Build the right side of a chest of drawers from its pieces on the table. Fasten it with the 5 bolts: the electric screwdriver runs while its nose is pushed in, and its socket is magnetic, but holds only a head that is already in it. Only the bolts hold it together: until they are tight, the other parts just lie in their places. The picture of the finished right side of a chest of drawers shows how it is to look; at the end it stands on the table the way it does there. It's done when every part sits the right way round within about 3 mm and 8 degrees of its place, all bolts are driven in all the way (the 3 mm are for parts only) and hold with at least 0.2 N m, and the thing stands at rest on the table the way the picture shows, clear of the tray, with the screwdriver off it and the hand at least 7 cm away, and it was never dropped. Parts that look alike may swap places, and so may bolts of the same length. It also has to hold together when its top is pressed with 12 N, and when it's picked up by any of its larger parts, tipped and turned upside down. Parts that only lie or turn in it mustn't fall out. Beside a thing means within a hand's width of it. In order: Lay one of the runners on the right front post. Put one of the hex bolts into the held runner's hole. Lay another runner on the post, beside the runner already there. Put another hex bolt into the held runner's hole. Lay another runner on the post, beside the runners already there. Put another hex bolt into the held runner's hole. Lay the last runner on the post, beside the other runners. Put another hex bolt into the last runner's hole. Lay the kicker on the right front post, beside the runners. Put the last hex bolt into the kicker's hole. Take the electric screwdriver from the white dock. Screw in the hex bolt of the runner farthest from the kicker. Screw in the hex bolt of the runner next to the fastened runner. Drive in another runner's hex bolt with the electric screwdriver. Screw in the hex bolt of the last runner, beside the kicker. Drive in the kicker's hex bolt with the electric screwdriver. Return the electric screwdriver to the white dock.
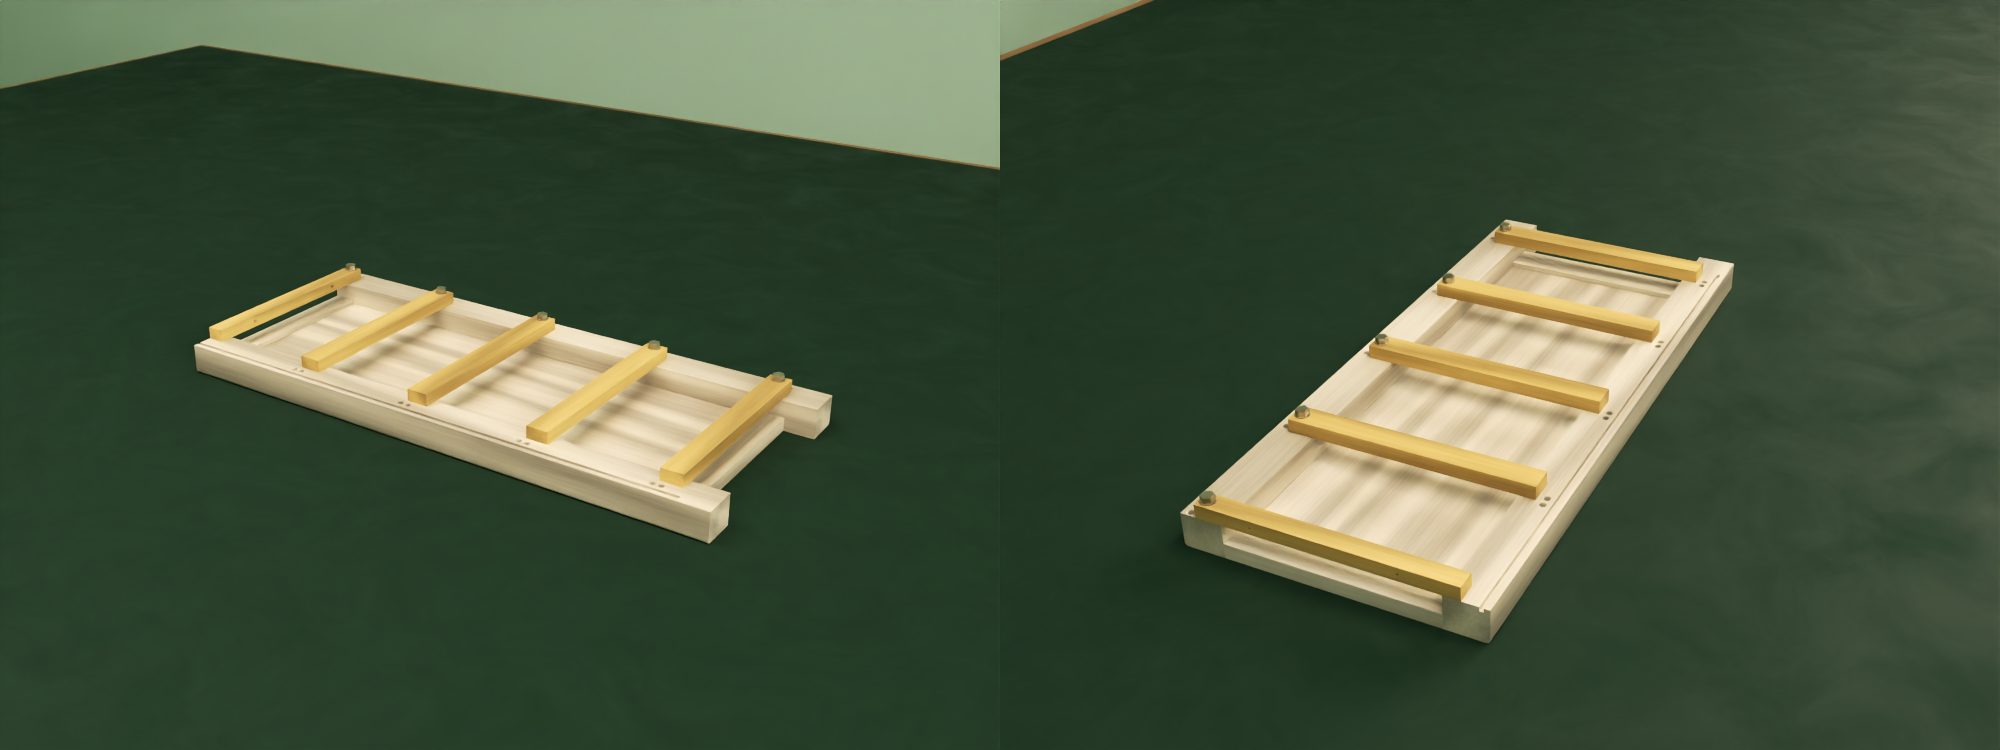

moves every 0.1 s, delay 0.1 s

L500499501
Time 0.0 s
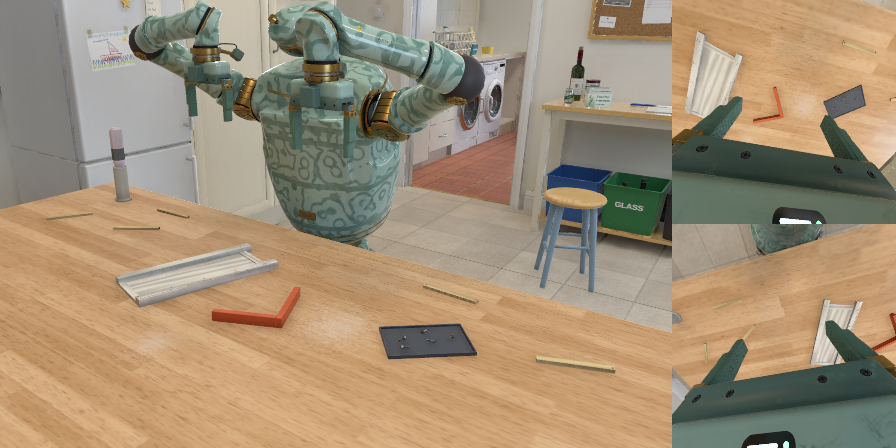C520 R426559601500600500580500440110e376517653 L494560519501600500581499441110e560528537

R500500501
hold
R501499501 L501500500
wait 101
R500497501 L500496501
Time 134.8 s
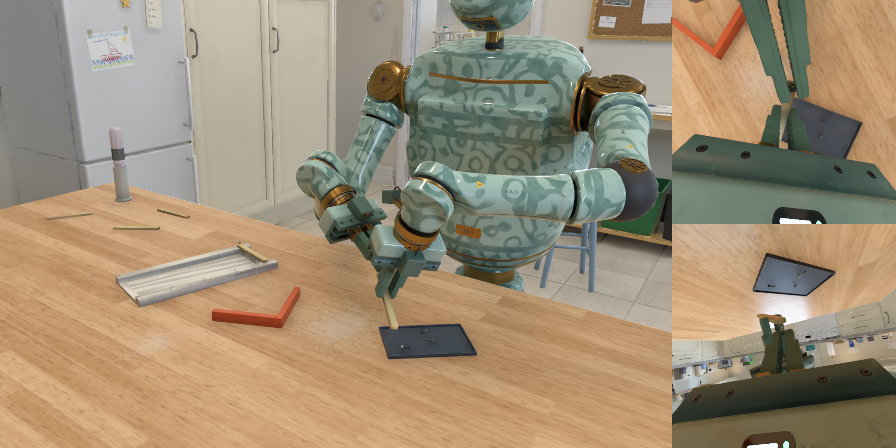C520 R521601478552557436577501563006e503606574 L520610472474591533595519524011e607560459

hold
R500500500
hold
hold
hold
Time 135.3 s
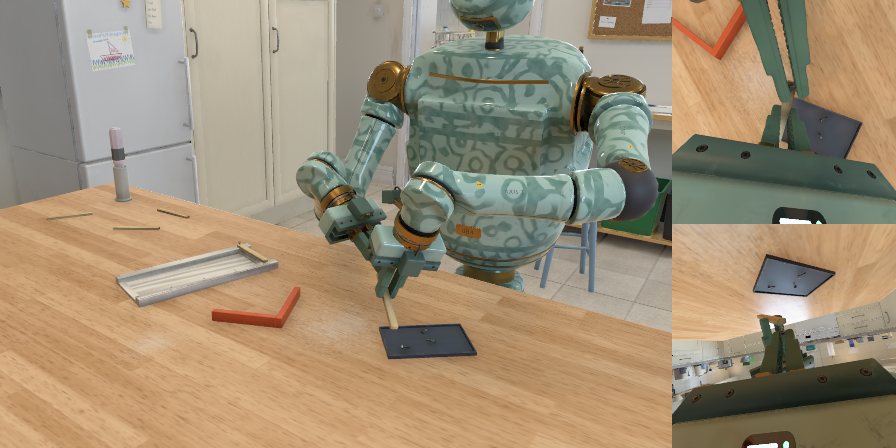C520 R521601478552557436577501563006e503607575 L521610472474591533595518523011e607560459

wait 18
R500500501
R500502502
R500503502
R499503502e505503501
hold
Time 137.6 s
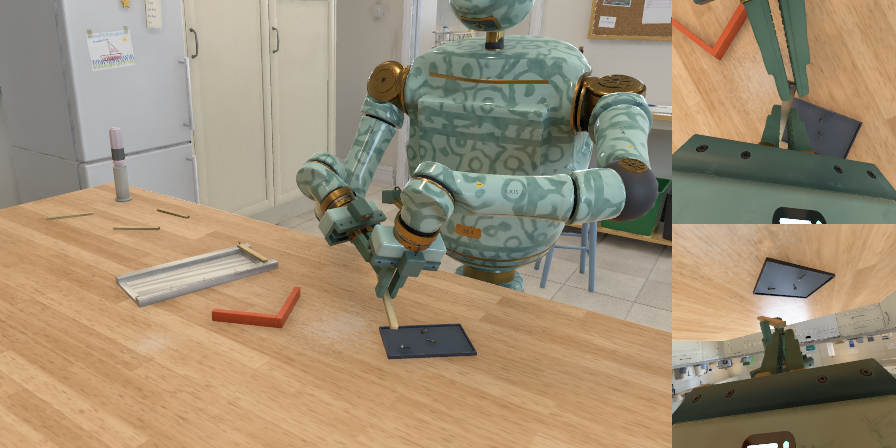C520 R521602478551557436577501563006e504607575 L521610472474591533595518523011e607561459

R500501501
hold
hold
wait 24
R500499500500500500514
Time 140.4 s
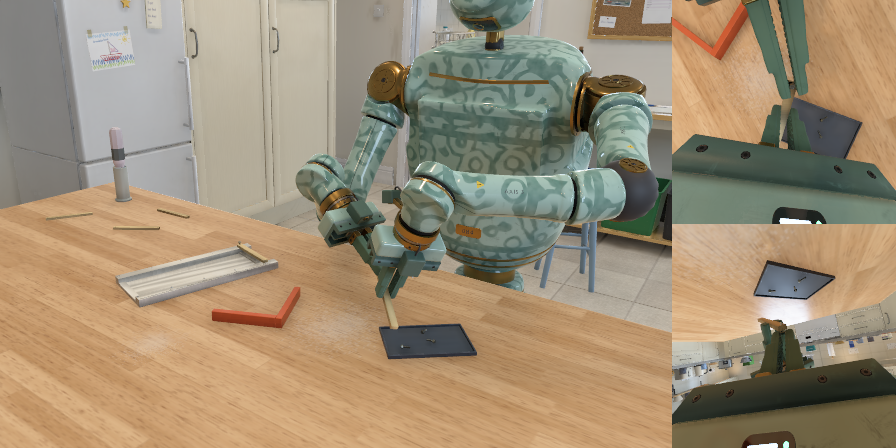C520 R521603479551557436577501563006e505608575 L521610472474591533595518523011e607561459

R500499500500500500507
hold
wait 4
R500499501
R500497502
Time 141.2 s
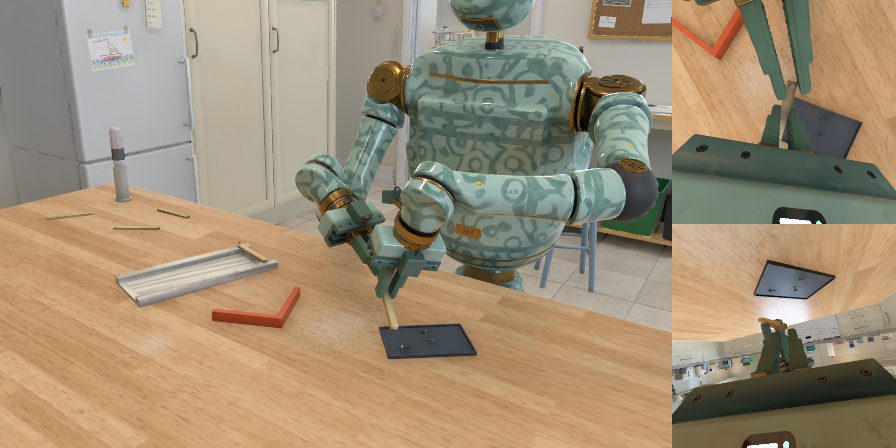C520 R521603478551557436577501563013e505608575 L521610472474591533595518523011e607561459

R498494503
R497490505
R495485507
R494482509
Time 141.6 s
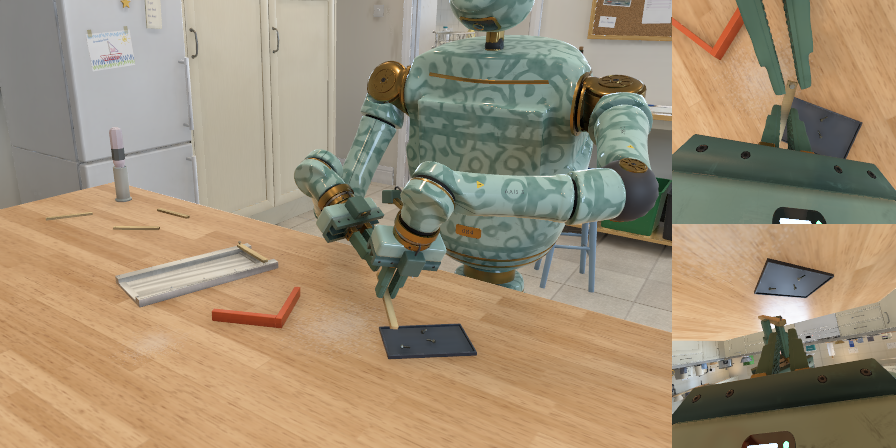C520 R520601480551557436577501563013e503607576 L521610472474591533595518523011e607561459

R495483509
R495486507
R496489505
R498493504
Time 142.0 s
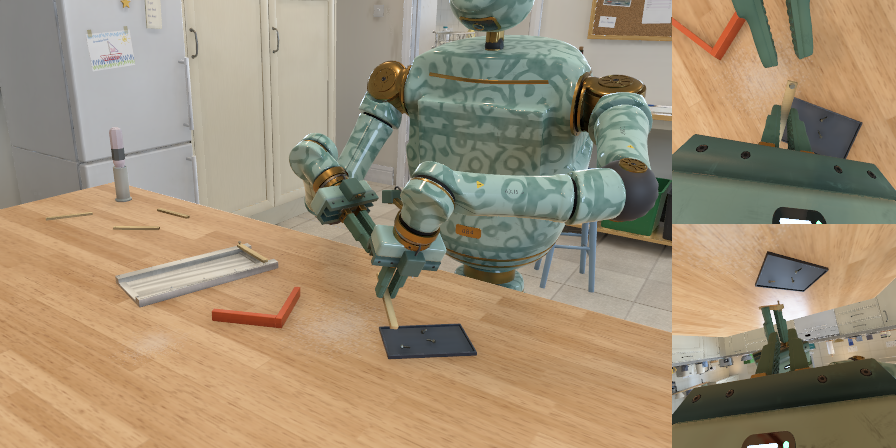C520 R518593483551557436578501563013e497604577 L521610472474591533595518523011e607561459

R499497502
hold
hold
hold
hold
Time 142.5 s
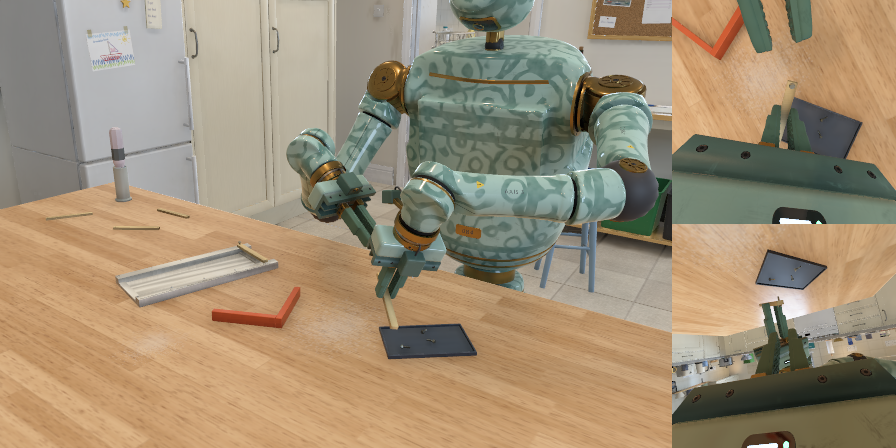C520 R517592484551557436577501563013e496603577 L521610472474591533595518523011e607561459

hold
B499498500
B498494500
B497488500
B496482500
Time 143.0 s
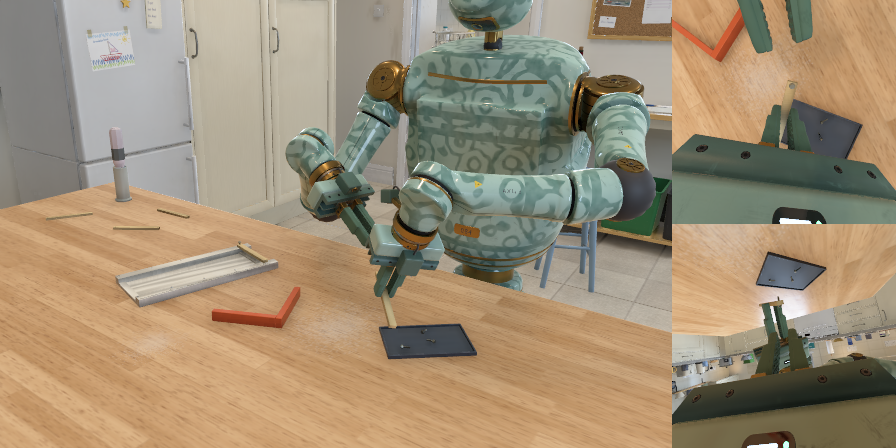C520 R516592486551557436577501563013e495603578 L520610473474591533595519523011e606561460

B494477500
R500499501 B493473500
B491468500
B490463500
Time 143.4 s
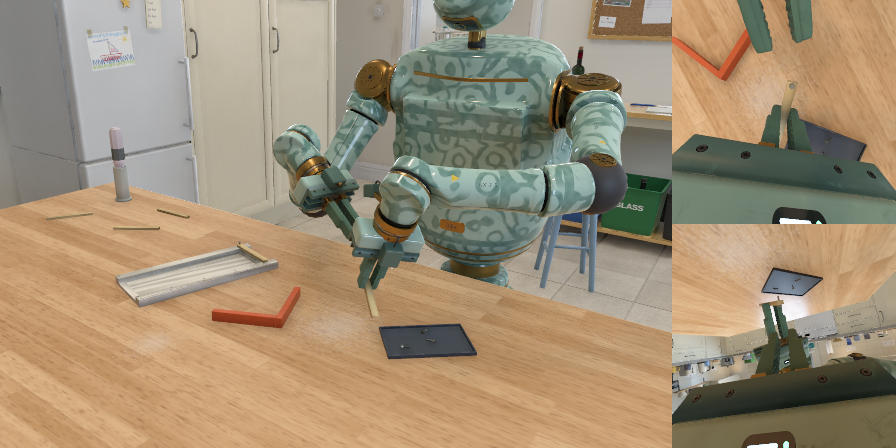C520 R509592494551557436577501563013e488603586 L512610482474591533595519523011e600561468

B489458501
B488455500
B487452500
B487449500
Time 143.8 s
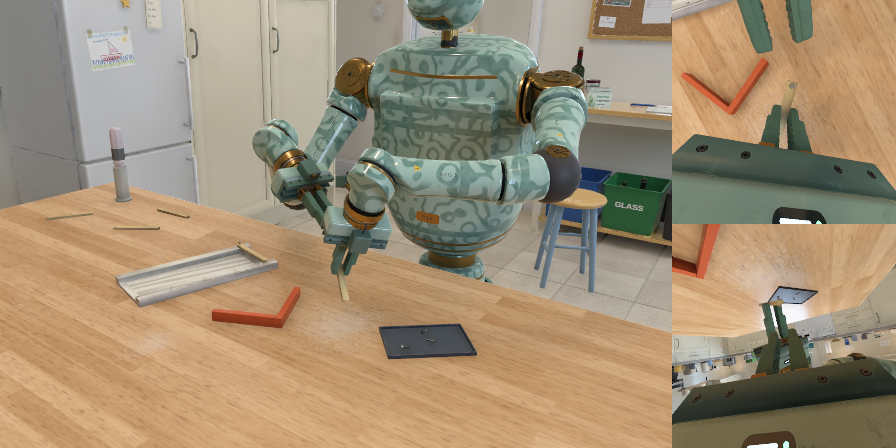C520 R496592509551557436577501563013e477603600 L500610497474591533595519523011e588561482

B486447500
B486446501
B485444501
B485443500
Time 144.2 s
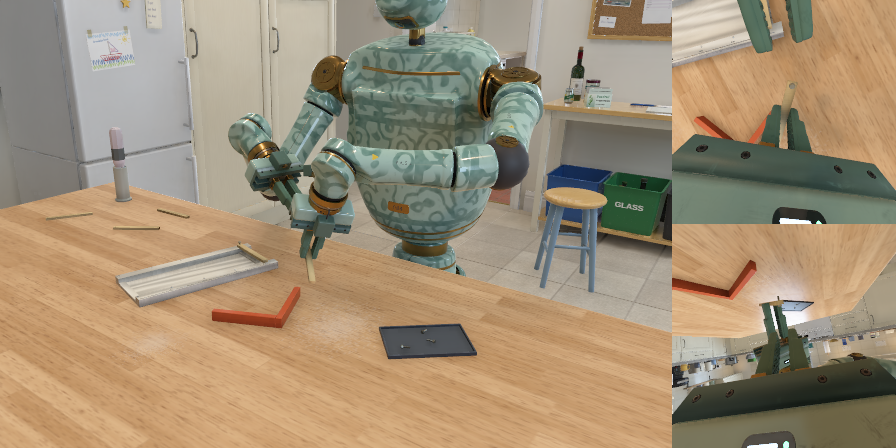C520 R481592528552557436577501563013e461603619 L485610516474591533595519524011e573561501

B485443500
B485443500
B485445500
B486447500
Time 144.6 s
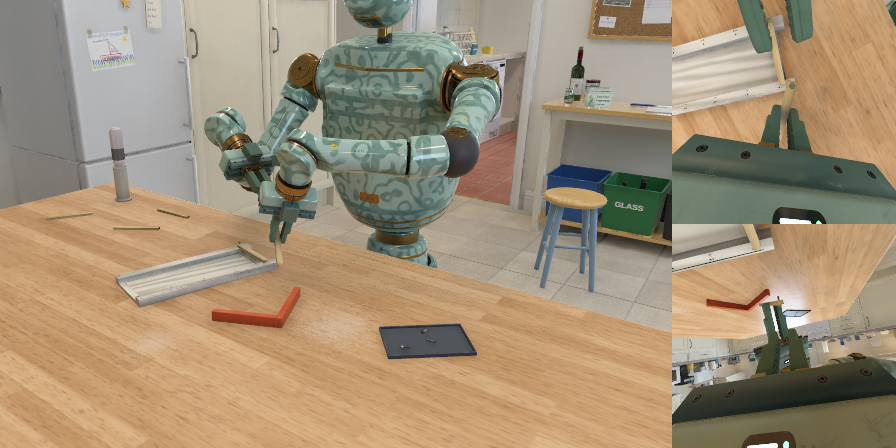C520 R464592549552557436577501563013e445603639 L468610537474591533595518524011e556561522

B486447500
B487450500
B488452500
B489457500
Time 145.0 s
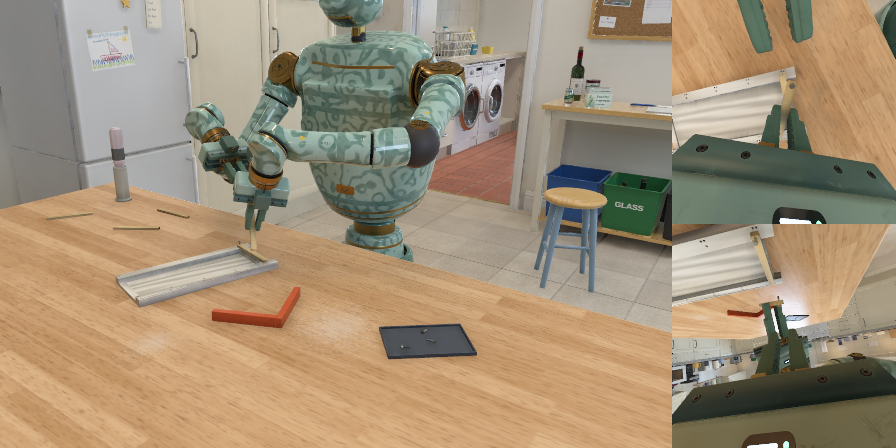C520 R449592567552557436577501563013e429603658 L453610555474591533595518524011e541561540

B489461501
B490464501
B492469500
B493474500
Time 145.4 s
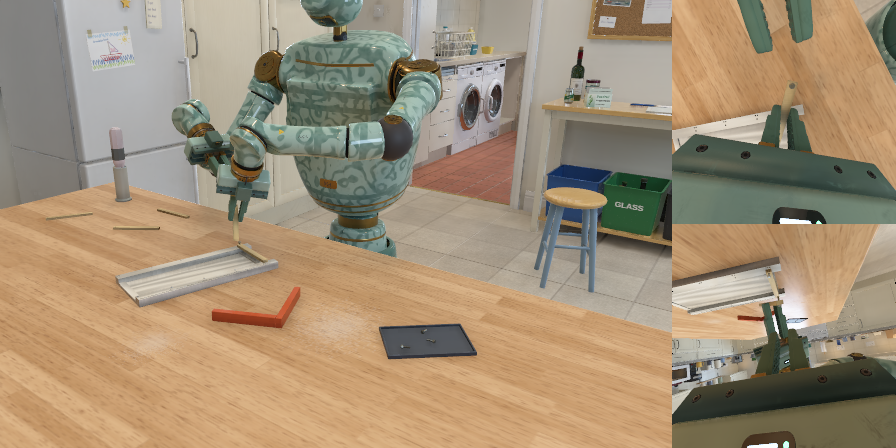C520 R438592581552557436577501564013e417603672 L442610569474591533595518524011e530561555

B494479500
B496485500
B497490500
B499495500
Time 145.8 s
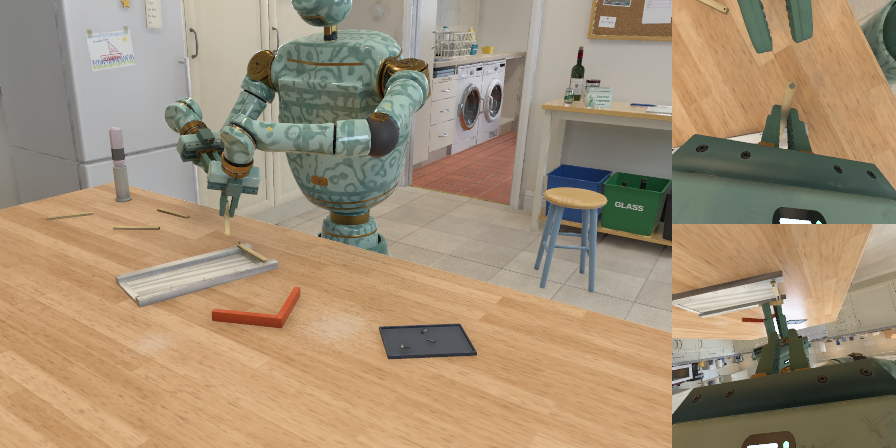C520 R432592588552557436577501564013e411603680 L436610576474591533595518524011e523561562

hold
hold
hold
hold
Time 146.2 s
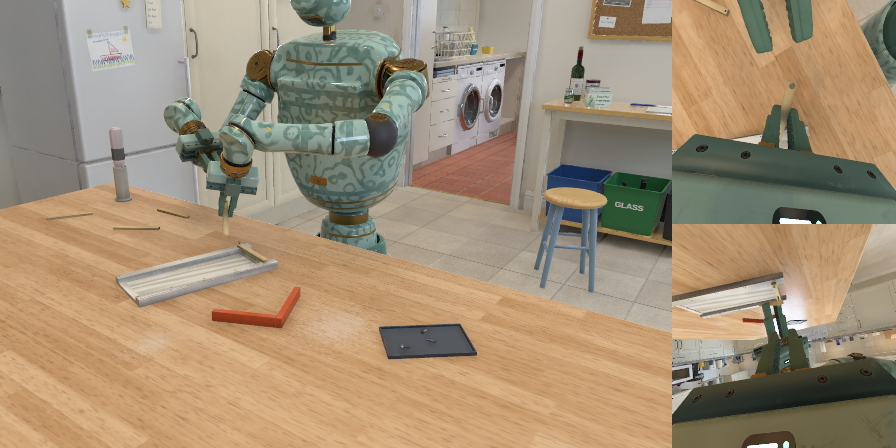C520 R432592588552557436577501564013e410603681 L436610576474591533595518524011e522561563

hold
hold
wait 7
L501500497499499499500
L501500494498497498500
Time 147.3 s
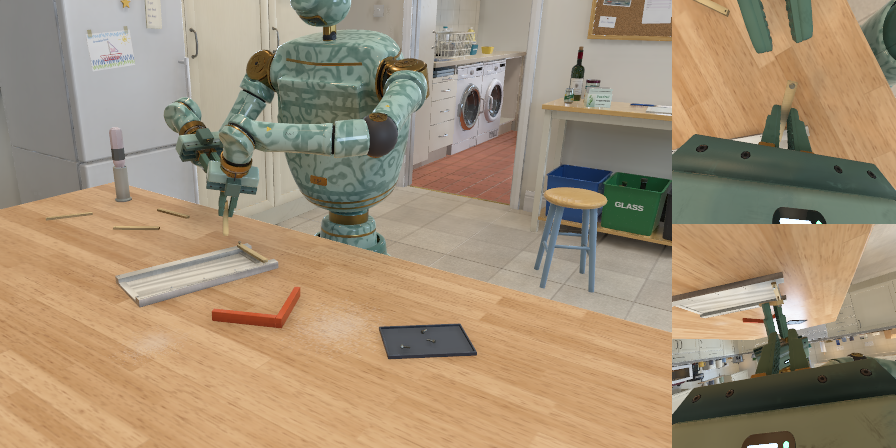C520 R432592588552557436577501564013e410603681 L436610576474591533595518524011e522561563

L501501488497495495500
L503503482496493493500
L504507475493489490500
L505510468491486488500
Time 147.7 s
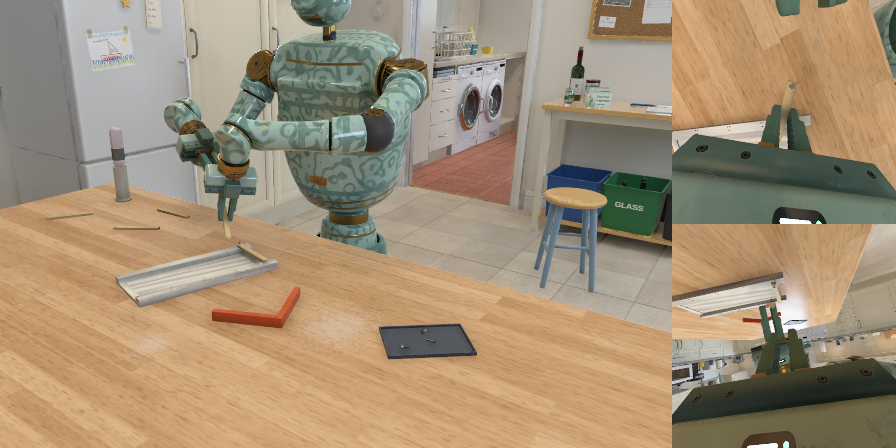C520 R432592588552557436577501563013e410603681 L437611569480594526594511532011e520558563

L505511465490485488500
L505513465489485488500
L505514469489486490500
L504514475491489492500
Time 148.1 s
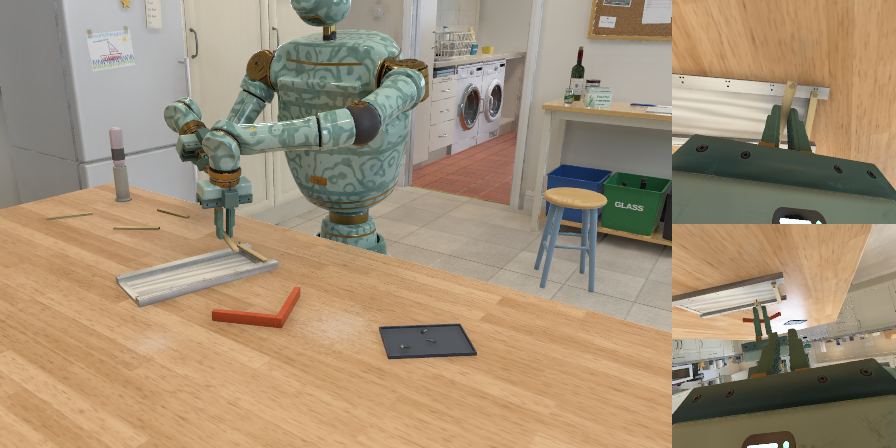C520 R432592588552557436577501563013e410603681 L439617554494599508586501552011e513555566

L503512482494492494500
L502509489496495497500
L501507494497498499500
L501505498
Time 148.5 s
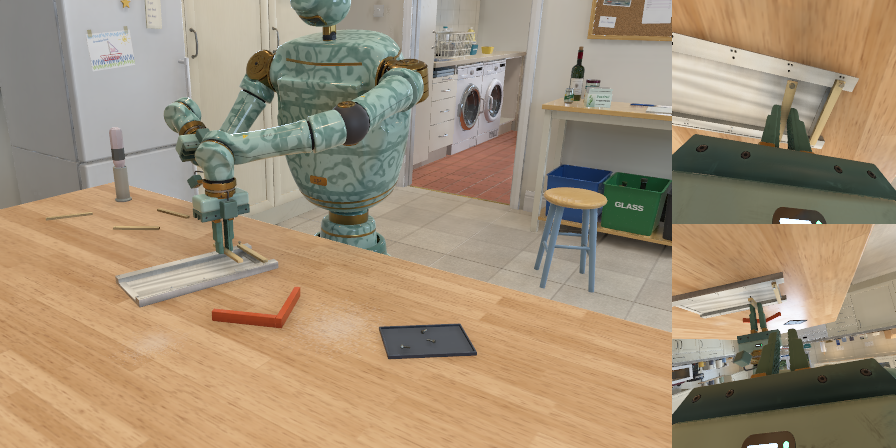C520 R432592588552557436577501564013e410603681 L440622547501600500579499561011e507555569

L500502500
hold
hold
hold
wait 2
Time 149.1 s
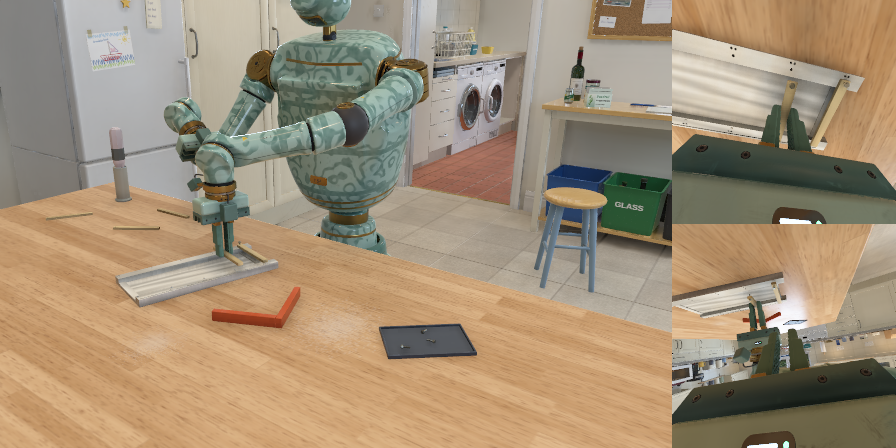C520 R432592588552557436577501564013e410603681 L440623546501600499579500561011e507556569

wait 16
L500500501
L499500502
L497501503501499500500
L495502505
L495503506
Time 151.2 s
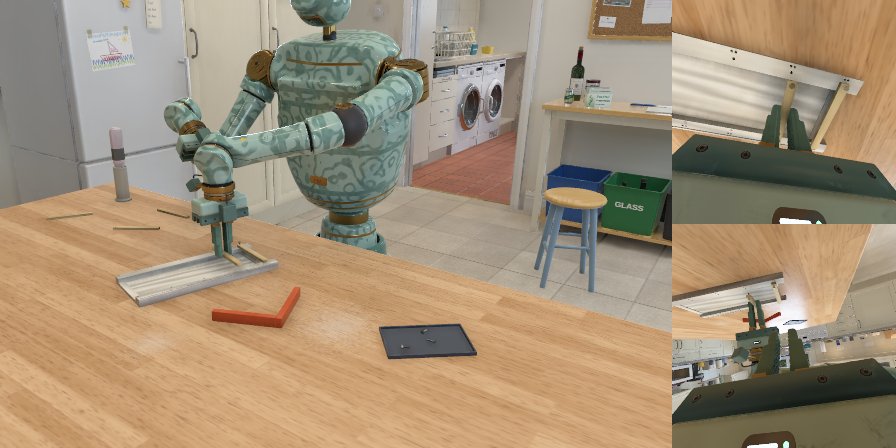C520 R432592588552557436577501564013e410603681 L438624547501600500579499561011e506556570

L497503503500500501500
L498504502501500501500
L500503501
L500502501500500501500
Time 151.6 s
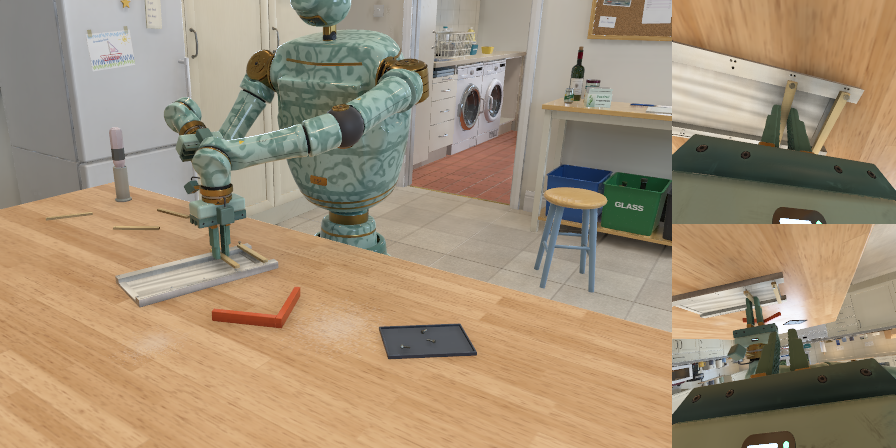C520 R432592588552557436577501564013e410603681 L437626548501600501579499562011e504557571

L500502500
L500502500
hold
hold
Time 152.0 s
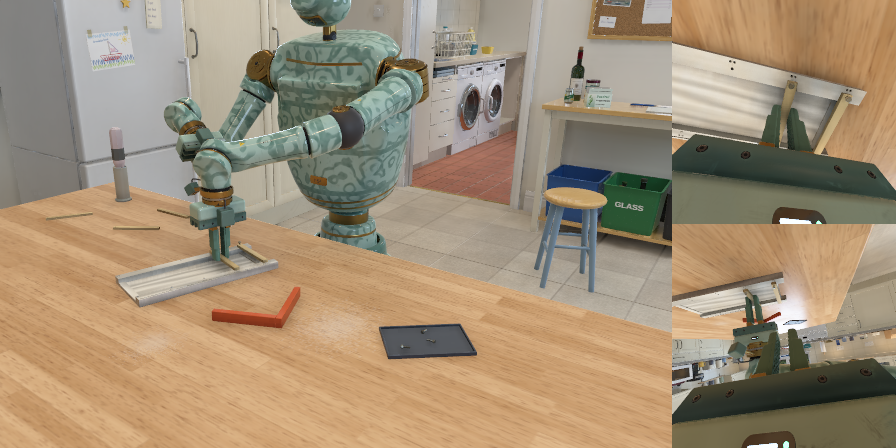C520 R432592588552557436577501564013e410603681 L437627548500600501579500562011e505558572

hold
L500499501
L500500501
L501500501
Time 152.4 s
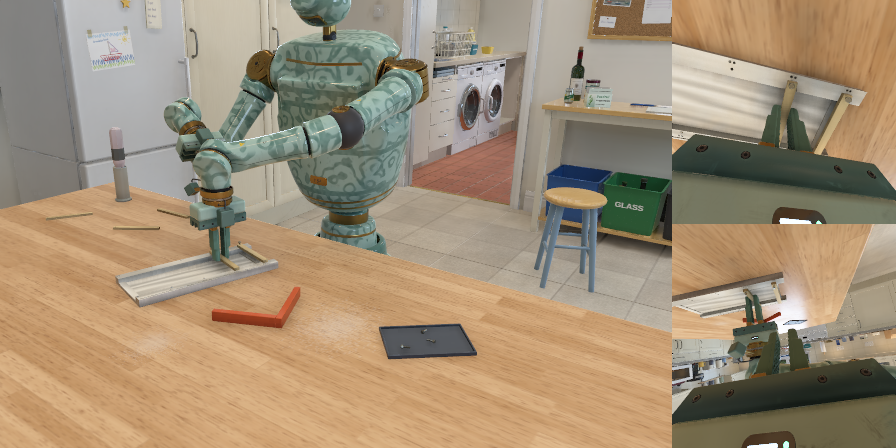C520 R432592588552557436577501564013e410603681 L437627548500600501579500562011e505558572

hold
L501500500500499499500
hold
L501500500500500500500
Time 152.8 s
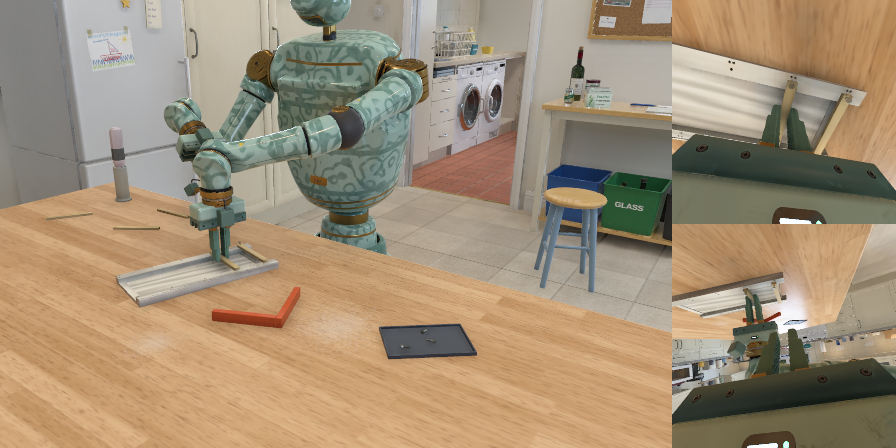C520 R432592588552557436577501564013e410603681 L437627548501600501579499562011e504558572

L501500500
L500501500
hold
L501501501500500500500
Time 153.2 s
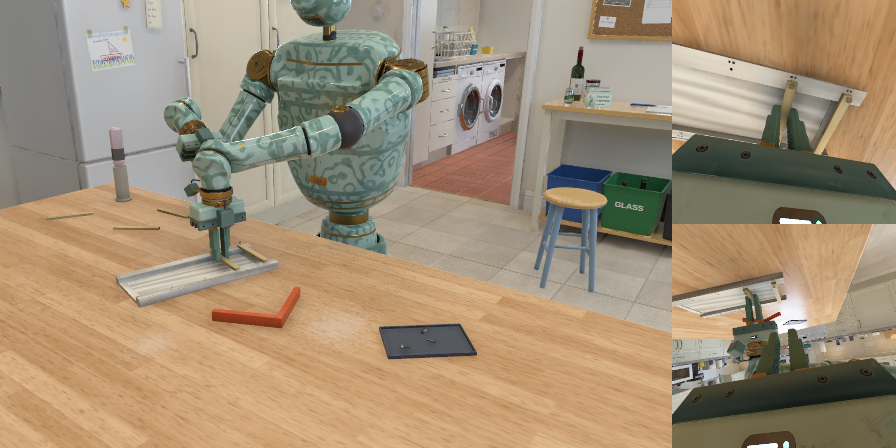C520 R432592588552557436577501564013e410603681 L437627548501600501579499562011e504558572

hold
hold
hold
hold
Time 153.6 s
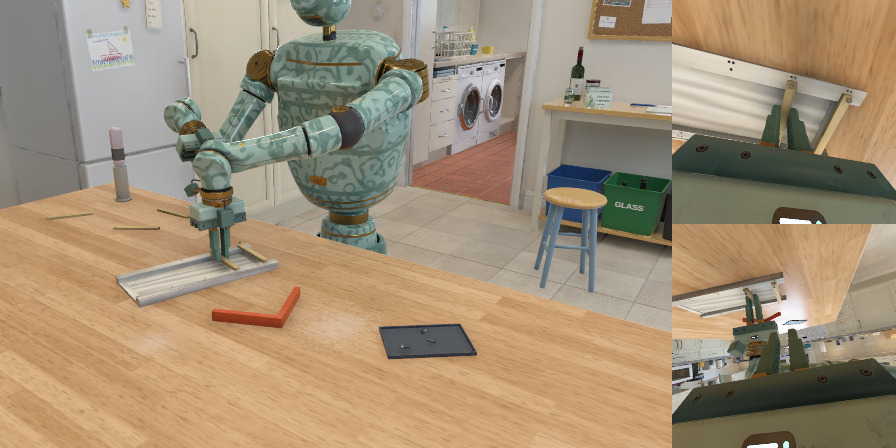C520 R432592588552557436577501564013e410603681 L437627548500600500579500562011e504558572

hold
hold
hold
hold
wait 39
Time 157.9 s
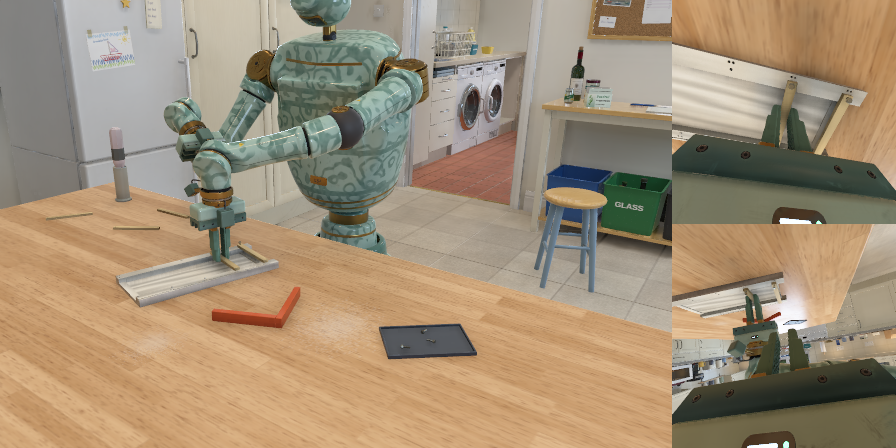C520 R432592588552557436577501564013e410603681 L437627548500600500579499562011e504558572

hold
hold
hold
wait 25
R500499500501500500500 L500501500500500499514
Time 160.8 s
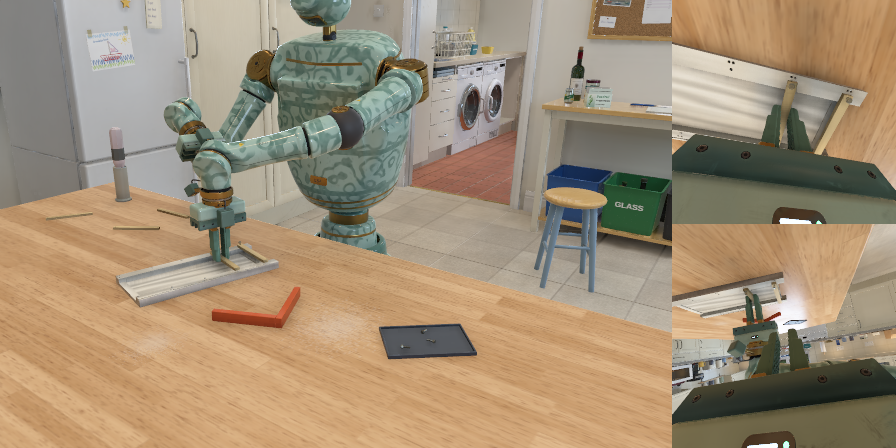C520 R432592588552557436577501564013e410603681 L437627548500600500579499562011e504558572

R500498501503501501500 L500501500500500499507
R500496501506503502500
R500493502510504502500 L501498501500500500506
R499491503515506503500 L501497501
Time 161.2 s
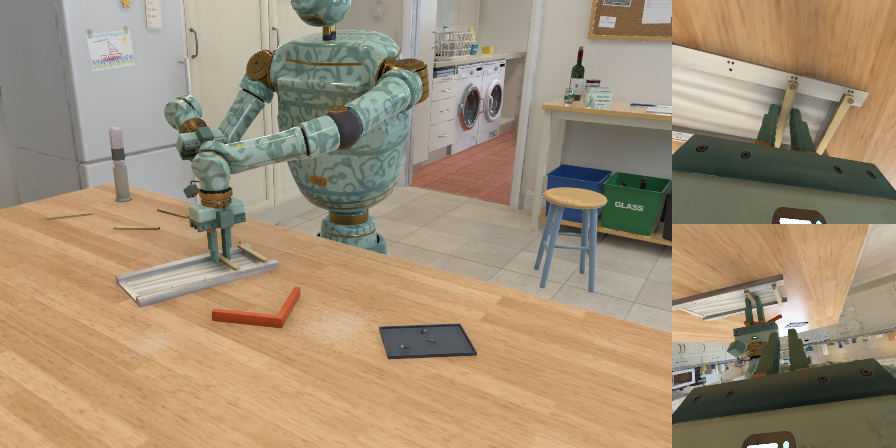C520 R432591588550561438579499562013e408602679 L437628548501600501579499562018e503558572

R498489503519508505500 L500495500
R498486504522510506500 L500492500
R498484504523512507500 L500487501
R497483504524513509500 L500484501
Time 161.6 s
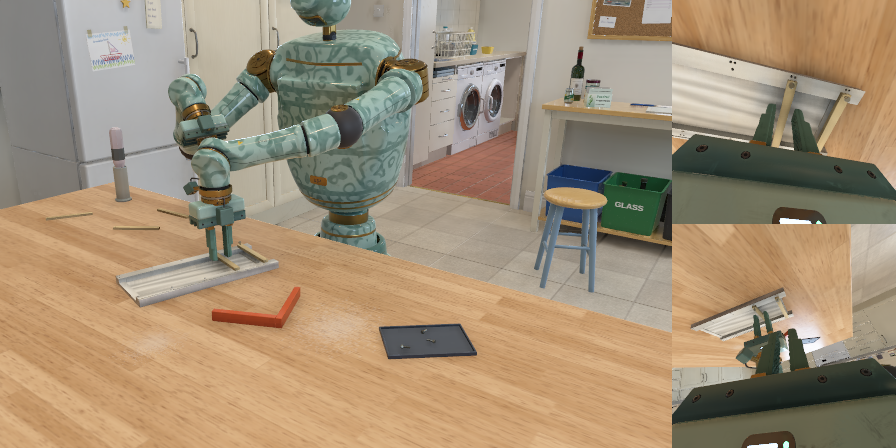C520 R431586589538579452586489550013e396587671 L437626548501600501579499562024e504557572

R496482505523514509500 L500483500
R496481505522515510500 L501485500
R497481504520514510500e500441476 L501489501
R498482503517513510500 L501493500
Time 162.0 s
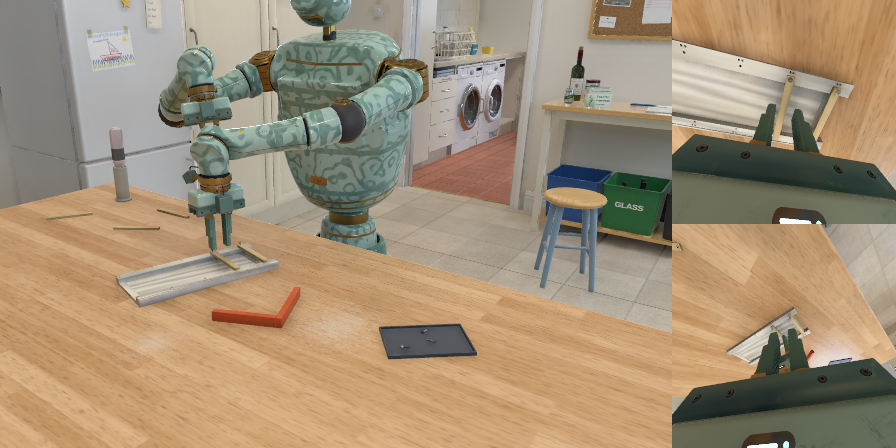C520 R429579591517596477596489526013e389559660 L437619549501600500579499562024e505554570

R498486504514510509500
R498489503510508506500
R499492502506505504500
R499496502503503503500
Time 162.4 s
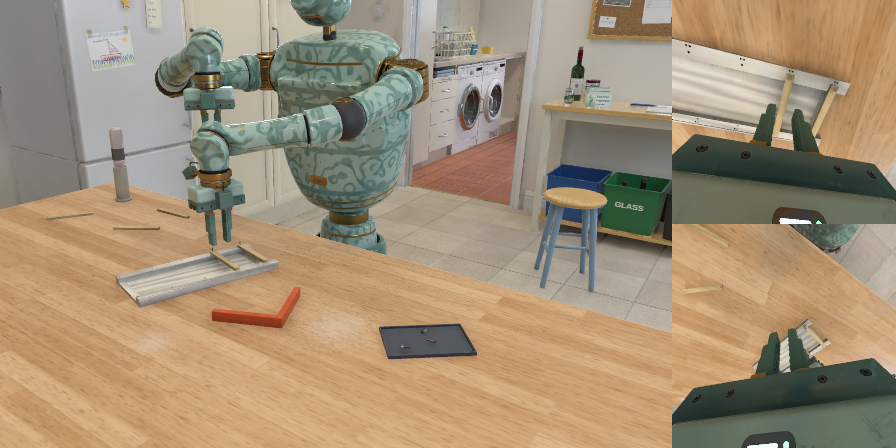C520 R428572593502600497600498508013e391540653 L437617548501600501579499562024e505553570

L500499501
R501499500500500500500
hold
hold
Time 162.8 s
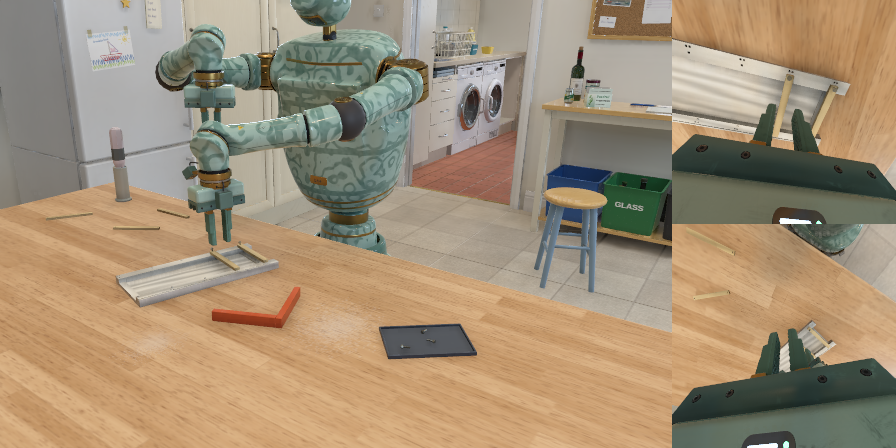C520 R428571593500600500600500505013e392537652 L437617549501600501579499562024e505553570

hold
hold
B502497500
B504493500
B506490500
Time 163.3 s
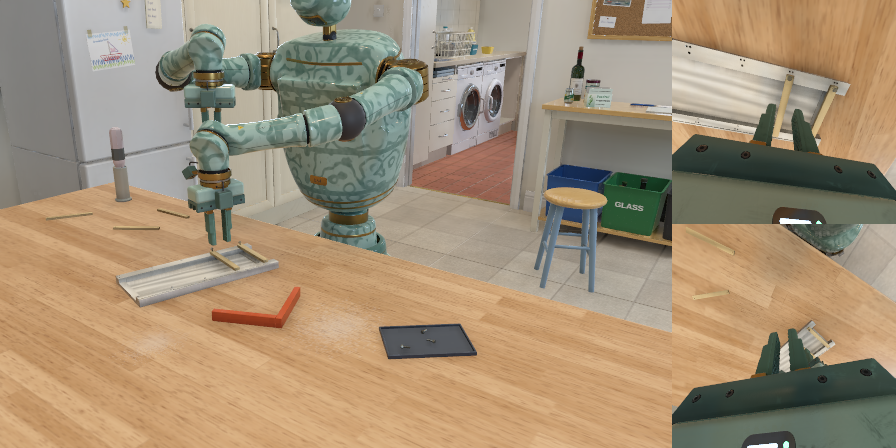C520 R428571593500600500600500505013e391537652 L437617549501600501579499562024e505553570

B509486499
B512482499
B513479499
B515477499
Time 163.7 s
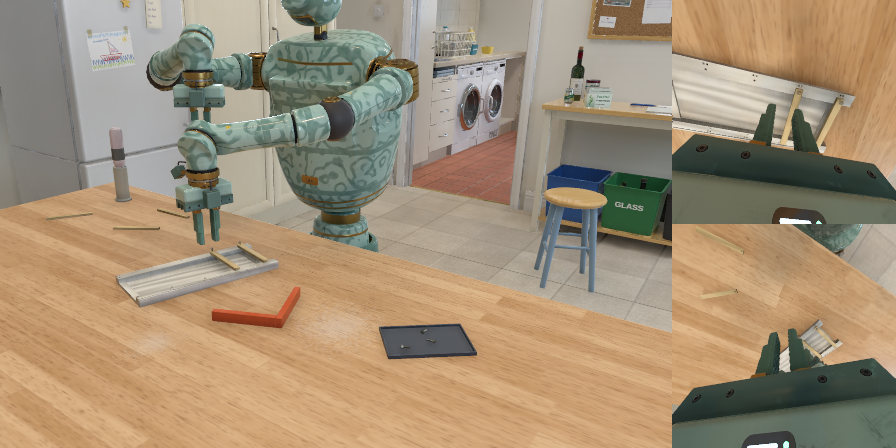C520 R420571593500600500600500505013e384537653 L429617549501600501579499561024e497553570

B517474499
B518472499
B519470499
B519469499
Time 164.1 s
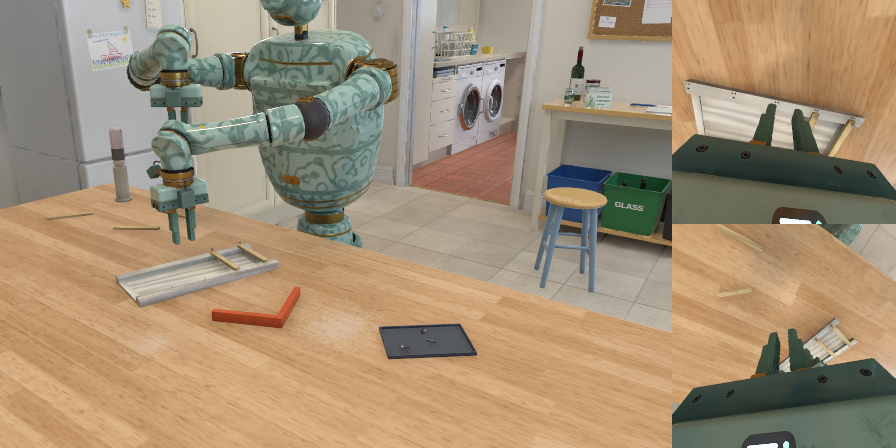C520 R406571594500600500600500505013e371537654 L415617550501600501579499561024e483553571

B519469499
B520469499
B519470499
B518471499
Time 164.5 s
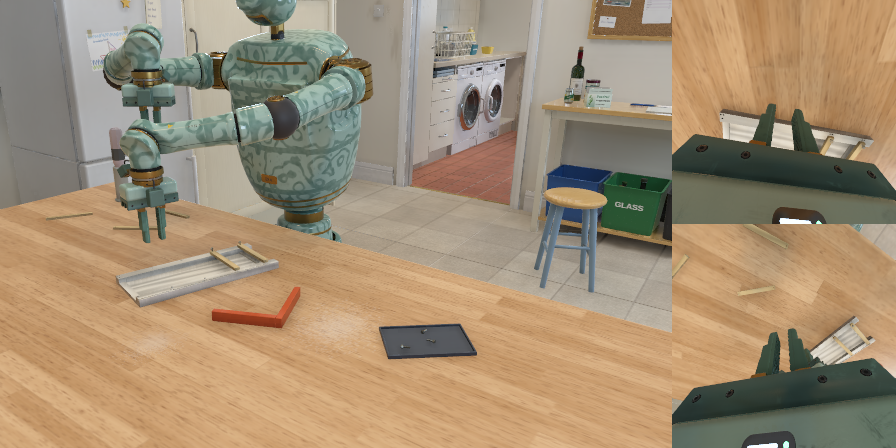C520 R390571596500600500600500504013e354537655 L398617552501600501579499561024e467553572

B517473499
B516475499
B514478499
B512481499
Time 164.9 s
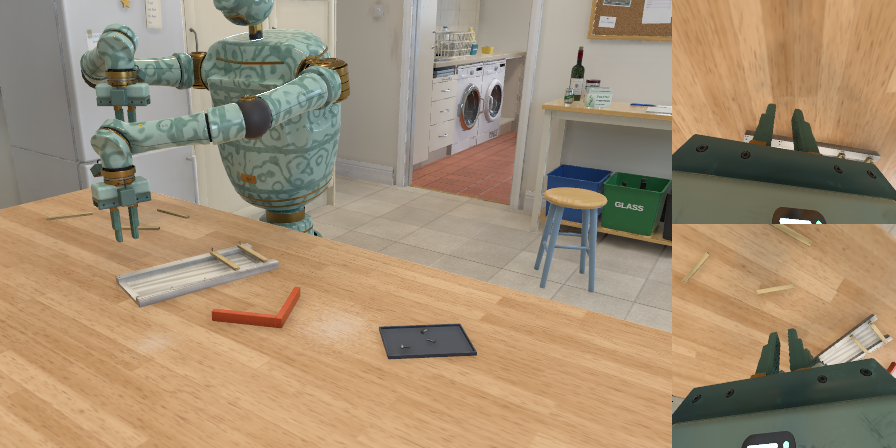C520 R375571597500600500600500504013e340537657 L384617553501600501579499561024e452553573

B510484499
B508488499
B505492500
B503496500
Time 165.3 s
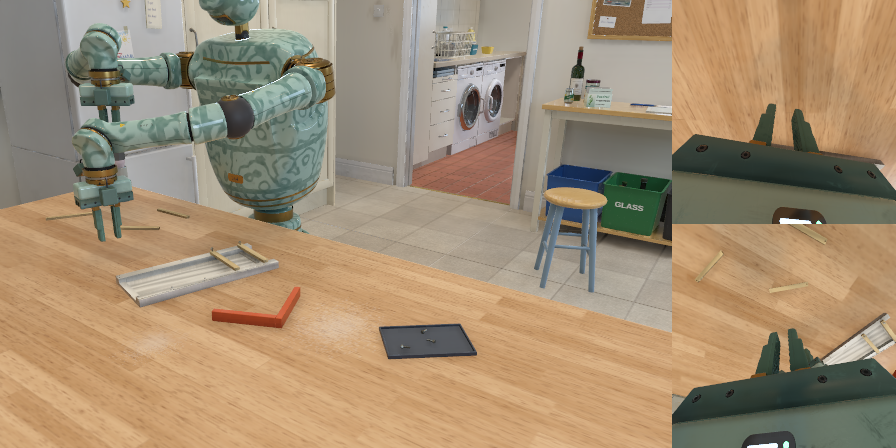C520 R366571598500600500600500504013e331537658 L375617554501600501580499560024e443553574

hold
hold
hold
hold
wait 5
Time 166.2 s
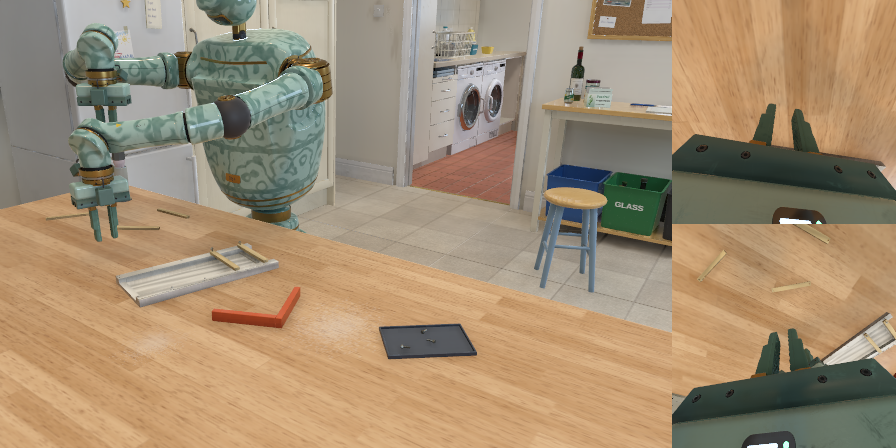C520 R365571598500600500600500504013e330537658 L374617554501600501580499560024e442553574

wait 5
R500500502 L500499502500501500500
R498500504 L500499505500505500500
R495502509 L500499509500511500504
R491504517 L500499516500518500500
R487505523 L499498523500526500500
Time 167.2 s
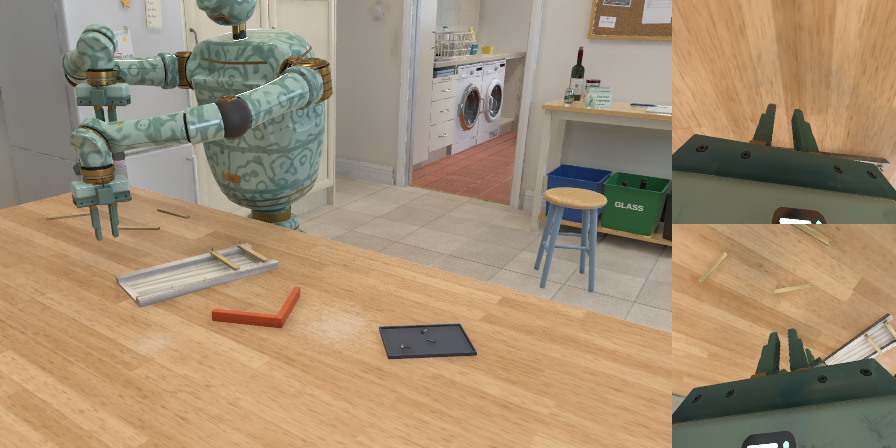C520 R364572600500600500600500504013e328537659 L373617556501600500584499553025e443553574

R484507529 L498498529500534500500
R481510533e480512531 L498499533501540500500
R478513535501499500500 L498500535501542500500
R477515536 L498501537500543500500
